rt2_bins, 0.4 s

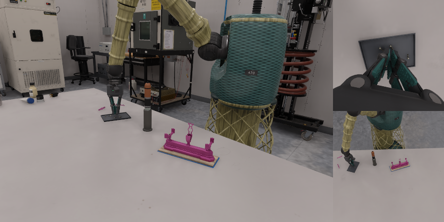R 327 -696 36, 12 4 -99, 27 -96 -1, 6. Camera 1378 -160 429, -92 -22 -32, -24 97 3

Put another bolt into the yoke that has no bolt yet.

0 148 135 144 124 118 135 254
